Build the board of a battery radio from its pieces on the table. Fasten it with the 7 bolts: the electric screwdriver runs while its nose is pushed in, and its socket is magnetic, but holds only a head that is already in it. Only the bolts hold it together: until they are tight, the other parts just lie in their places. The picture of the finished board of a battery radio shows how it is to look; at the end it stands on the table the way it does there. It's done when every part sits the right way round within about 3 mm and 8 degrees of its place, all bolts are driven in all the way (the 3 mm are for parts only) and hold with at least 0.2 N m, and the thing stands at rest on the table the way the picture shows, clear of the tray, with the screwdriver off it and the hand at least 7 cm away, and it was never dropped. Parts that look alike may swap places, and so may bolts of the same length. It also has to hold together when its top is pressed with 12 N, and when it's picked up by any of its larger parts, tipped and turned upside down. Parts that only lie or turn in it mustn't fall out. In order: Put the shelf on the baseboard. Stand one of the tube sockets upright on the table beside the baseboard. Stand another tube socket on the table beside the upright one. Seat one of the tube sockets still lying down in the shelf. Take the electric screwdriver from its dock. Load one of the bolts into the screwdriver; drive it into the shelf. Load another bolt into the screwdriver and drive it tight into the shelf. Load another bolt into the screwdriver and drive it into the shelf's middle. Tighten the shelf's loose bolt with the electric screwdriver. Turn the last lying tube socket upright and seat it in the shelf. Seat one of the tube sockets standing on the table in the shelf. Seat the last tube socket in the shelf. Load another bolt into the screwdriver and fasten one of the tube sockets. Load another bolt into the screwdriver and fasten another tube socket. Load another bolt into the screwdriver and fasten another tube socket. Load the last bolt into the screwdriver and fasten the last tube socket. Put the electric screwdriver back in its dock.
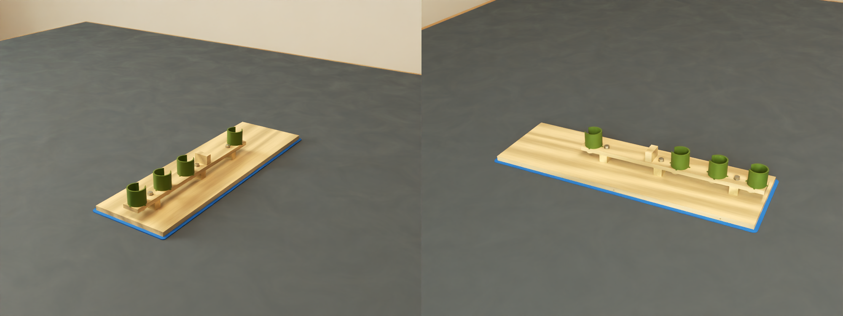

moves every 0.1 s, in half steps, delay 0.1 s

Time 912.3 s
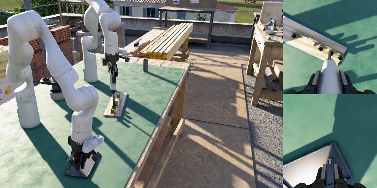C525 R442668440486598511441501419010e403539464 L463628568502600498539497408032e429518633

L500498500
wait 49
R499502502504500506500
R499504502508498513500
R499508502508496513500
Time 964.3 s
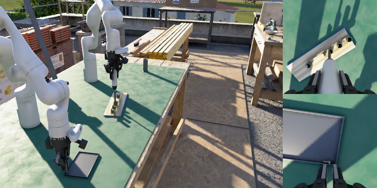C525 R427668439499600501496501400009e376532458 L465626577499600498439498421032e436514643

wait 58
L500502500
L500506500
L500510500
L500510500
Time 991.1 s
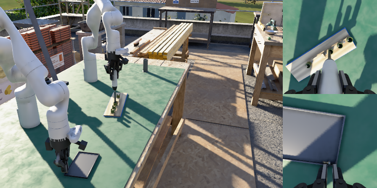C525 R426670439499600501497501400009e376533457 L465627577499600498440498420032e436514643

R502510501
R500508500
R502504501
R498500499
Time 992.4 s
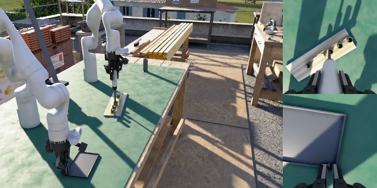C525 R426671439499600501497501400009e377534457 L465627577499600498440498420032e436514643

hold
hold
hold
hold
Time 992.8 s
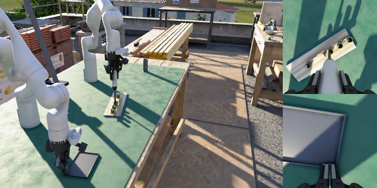C525 R426671439499600501497501400002e377534457 L465627577499600498440498420032e436514643

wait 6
R500496500
R502490501
R506488500
R510490501
R517494506
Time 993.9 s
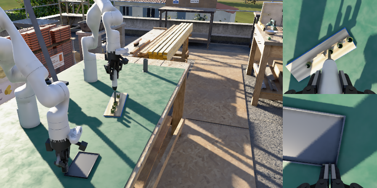C525 R427670439499600501497501400002e377533457 L465627577499600498440498420032e436514643

R523496506
R522498503
R514500503
R508502503
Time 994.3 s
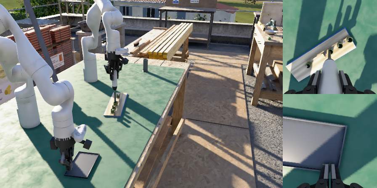C525 R431669440499600501497501400002e380533458 L465627577499600498440498420032e436514643

hold
hold
hold
hold
hold
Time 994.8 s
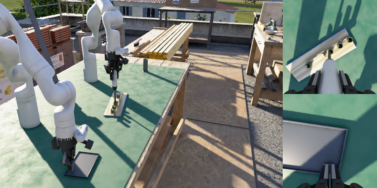C525 R432669440499600501497501400002e380534458 L465627577499600498440498420032e436514643

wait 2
R500504500
R500508500
R500510500
R500510500
R500510500
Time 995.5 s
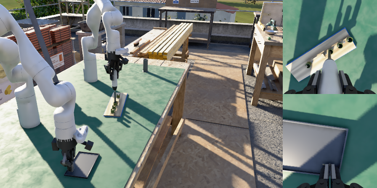C525 R432671440499600501497501400002e381535457 L465627577499600498440498420032e436514643

R500508500
R500500500
hold
hold
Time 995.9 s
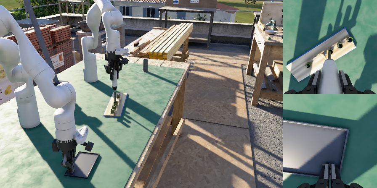C525 R432671440499600501497501400002e381535457 L465627577499600498440498420032e436514643

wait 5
R500500500500500500514
R500498500500500500503
hold
R500500500
hold
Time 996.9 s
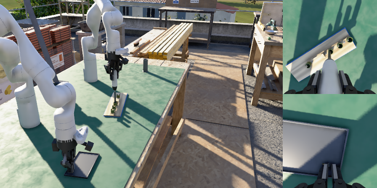C525 R432671440499600501497501400008e381535457 L465627577499600498440498420032e436514643

hold
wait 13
R500498500
R500492500500502500500
R500484500500506500500
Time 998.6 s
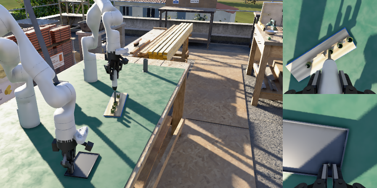C525 R432671440499600501497501400008e381534457 L465627577499600498440498420032e436514643

R500484500501520503500
R501490503501534504500
R503494505501544504500
R503496503501548504500
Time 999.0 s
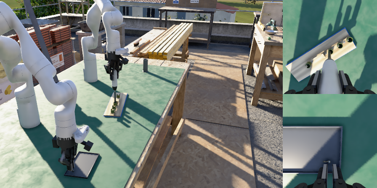C525 R432668441497600502475501403008e383532460 L465627577499600498440498420032e436514643

R501500503503550505500
R503502505503550505500
R501502503503550505500
R501500503504550506500
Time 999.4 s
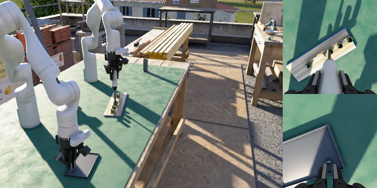C525 R433668442495600505441501419008e388532463 L465627577499600498440498420032e436514643

R501500503504550506500
R503500505505548504500e509504499
R501500504503550503500
R499500504503550503500
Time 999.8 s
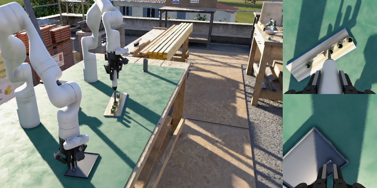C525 R433668442495599510415501447008e391533463 L465627577499600498440498420032e436514643

R503500505506548502500
R503500503506550502505
R501502504506550502500
R503502505506548502500
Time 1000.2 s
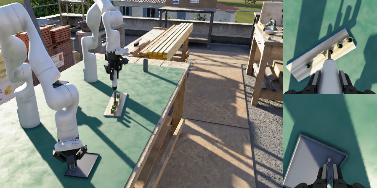C525 R434668444498599515402501481009e392533464 L465627577499600498440498420032e436514643

R501500503504540499500
R502500501503528499497e491500495
R500498500502514501500
R500500500502504501500
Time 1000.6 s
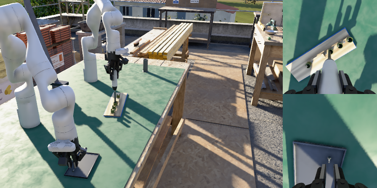C525 R434668444501598518400501503009e391533463 L465627577499600498440498420032e436514643

hold
hold
hold
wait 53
R503502499500502500500
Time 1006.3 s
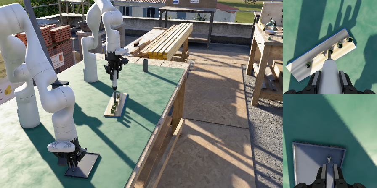C525 R434668444501598518400501503010e391533463 L465627577499600498440498420032e436514643

R503504497
R503508499
R500512500
R500512500
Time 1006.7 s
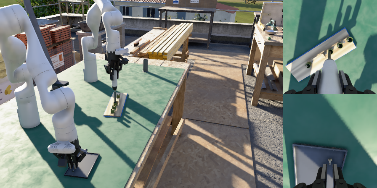C525 R435670443502598518400501504010e392534462 L465627577499600498440498420032e436514643

R500512500
R500510500
R499510502
R500506500
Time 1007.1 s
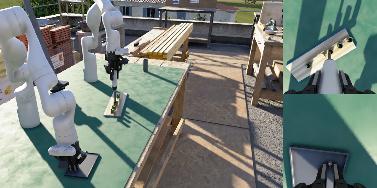C525 R435672443501598518400501504010e392535461 L465627577499600498440498420032e436514643

R500500500
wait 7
R500500500500500500495
R500502500500500500495
R500502500500500500495
hold
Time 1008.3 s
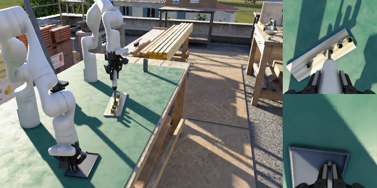C525 R435672443502598518400501504002e392535461 L465627577499600498440498420032e436514643

hold
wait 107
R499498502 L500496500
R497490501 L500490500
R499482502500498500500 L503478499
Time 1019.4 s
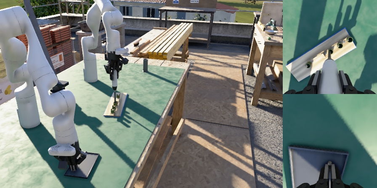C525 R434671444501598518400501504002e392535462 L465627577499600498440498420032e436514643

R504474506500492500500 L505464497
R508472515500482500500 L511452493
R513472523500470500500 L519438487
R516480533500460500500 L530430480
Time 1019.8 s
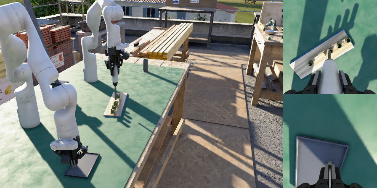C525 R436665446500598518400501491002e392532465 L467617576499600498440498420032e435513645

R517488544502452501500 L540426473500502500500
R519492551500446500500 L551434468
R519494551499444502500 L557448462500502500500
R521494551499444502500 L559468461
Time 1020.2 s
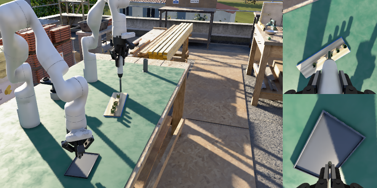C525 R440663457492598517411501454002e396530469 L477603569499600498439498421032e440517640

R520494549500444500500 L558486460
R522492549500444500500e516498514 L549498466
R523494550500444500500 L537504477
R523494550500444500500 L522502486498502499500
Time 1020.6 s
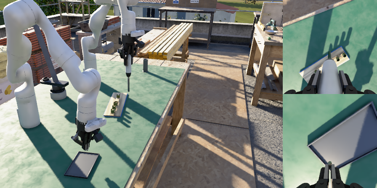C525 R444662467486598512437501422002e400530472 L487602562498600498439498421032e448526631

R523496550500444500500
R522494547500444500500
R520492549500444500500
R518492548500444500500
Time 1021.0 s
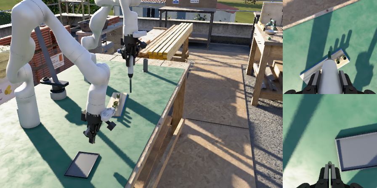C525 R448661477483598505475501403002e405529477 L488602562499600498439497421032e448527631

R519494551500444500500
R520496549500444500500
R523494550500444500500e522504516
R523494550500444500500
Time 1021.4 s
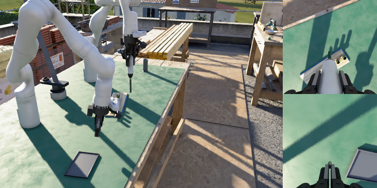C525 R453659487482598498516501401002e409529481 L488602562499600498439497421032e448527631

R522496549500444500500
R522496549500444500500
R521496551500444500500
R521496551500444500500
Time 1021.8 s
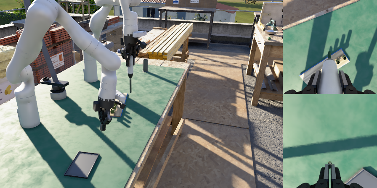C525 R458658498484598491555501417002e413529485 L488602562499600498439497421032e448527631

R521496551500446500500
R523494550503450497500
R525492552509456492500e500502494
R525492551519466487500
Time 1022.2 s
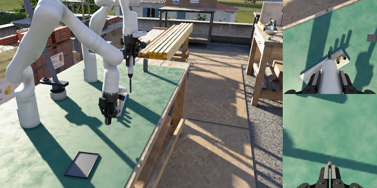C525 R463657509491599488582501443002e415530488 L488602562499600498438497421032e448527631

R522492554529478482500
R522492554539488477500
R525492557547496473500 L500498500
R527492553551502473500
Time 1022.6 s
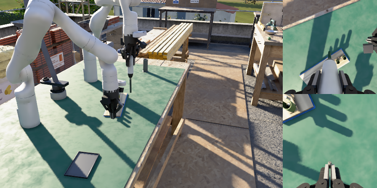C525 R468656520506599513588500453002e407532476 L488602562499600497439497421032e448527631

R526492555553502473500
R524490554553502473500
R523490556553502473500
R526488555554502472500
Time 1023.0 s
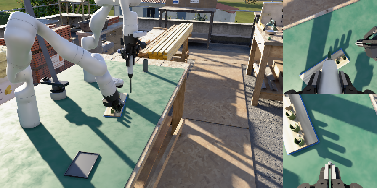C525 R473654533524585547588501453002e398547454 L488602562499600497438497421032e448527631

R526488555554502472500
R524488554553502473500
R523488556551502475500
R524490554543502478500
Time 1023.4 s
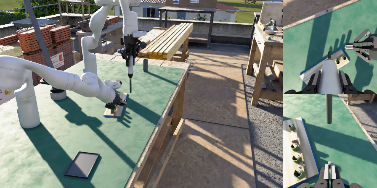C525 R478652545538556573588501453002e393581435 L488602562499600497439497421032e448526631

R526490555533500484500
R526492549523500489500
R523494544513500494500
R518498534
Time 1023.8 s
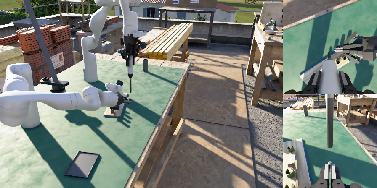C525 R483650555542539582589501454002e396602434 L488602562499600498438497421032e448527631

R514498522
R509500511
hold
hold
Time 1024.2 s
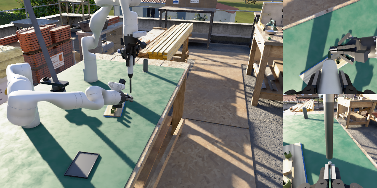C525 R485650559543538582589501454002e400601436 L488602562499600498439497421032e448527631

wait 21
L500500500
L502506501
L504510501
L504510501
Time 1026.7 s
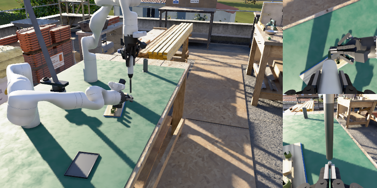C525 R485650558543538582589501454002e400601436 L488603562499600497438497421032e449527631

L501508503
L500508500
L500504500
L500502500
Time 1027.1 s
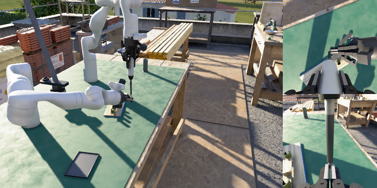C525 R485650558543538582589501454002e400601436 L489605562499600497439497421032e449527631

hold
L502500501
hold
hold
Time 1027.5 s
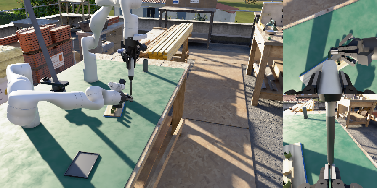C525 R485650558543538582589501454002e400601436 L489605562499600497438497421032e449527631

hold
hold
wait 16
R500498500503500499500
hold
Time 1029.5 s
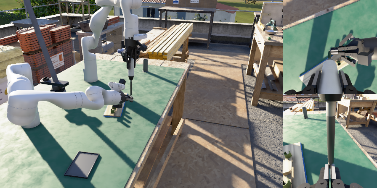C525 R485650559543538582589501454002e400602436 L489605562499600497439497421032e449527631

L498500499
L496500501
L494500500
hold
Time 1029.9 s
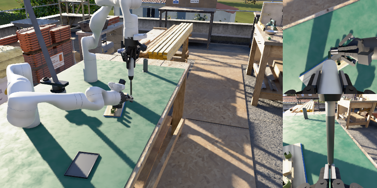C525 R485650559543538582589501454002e400603435 L488605562499600497439497421032e448526631

L496500499
hold
hold
L502500501
L502500501500492500500
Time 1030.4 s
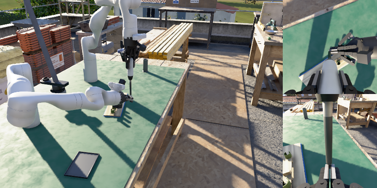C525 R485650559543538582589501454002e400603435 L488605562499600498438497421032e448526631

L502500501500478500500
L502500501500468500500
L502498501500466500500
L504498501500464500500
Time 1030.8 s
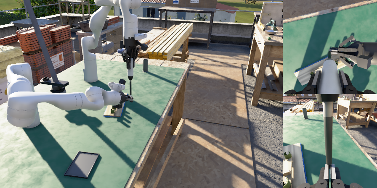C525 R485650559543538582589501453002e400603435 L488605562499600497456497410032e447526631

L502498501502464501500
L502500501502466501500
L500500500500466500500
L500500500500464500500
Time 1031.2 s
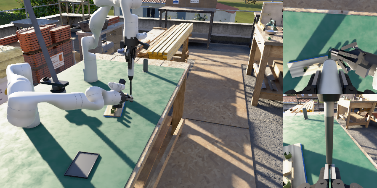C525 R485650559543538582589501454002e400603435 L488605562499600497481497402032e447526630

L500500500500464500500
L500500500500464500500
L499500502500464500500
L499498502502466501500
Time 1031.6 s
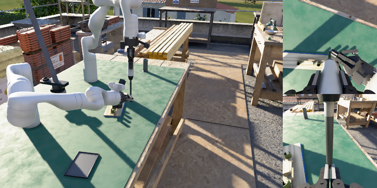C525 R485650559543538582589501454002e400603435 L488605563500600497508497400032e445526629

L499498502502466501500
L500500500500464500500
L499500502500464500500
R500500500 L499500502502466501500
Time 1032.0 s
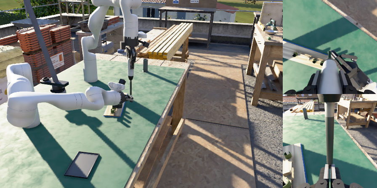C525 R485650559543537582589501454002e400603435 L488605563500600497533497406032e444526629

L500500500501466503500
L502500501501476503500
hold
hold
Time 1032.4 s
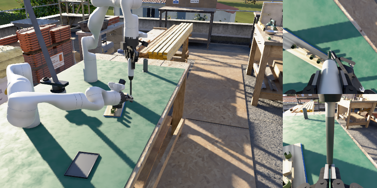C525 R485650559543537582589501454002e400603435 L488605563500600497549497413032e443526628

hold
L500500500500500500500
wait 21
L498500499500512500500
L498500499500526500500
